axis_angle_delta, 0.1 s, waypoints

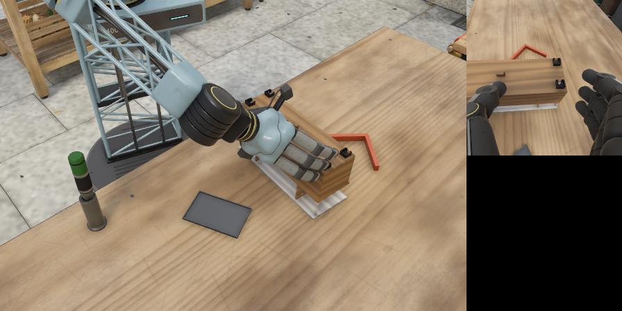R 796 222 984, -10 78 -62, 99 12 0, 121, tips 0 -75 177, 30 68 178, 0 69 178, -30 69 178. Base. Camera 1377 -184 1638, -65 28 -71, 39 92 0

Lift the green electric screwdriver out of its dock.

position: -3.2 -10.2 -1.6; rotation: -0.95 0.07 -0.30 19.5; gripper: 8.7; thumb: 0.0 1.5 -0.1; index: 0.0 -2.1 0.0; middle: 0.0 -2.2 0.0; ring: 0.0 -2.2 0.0
base: 0.0 0.0 0.0
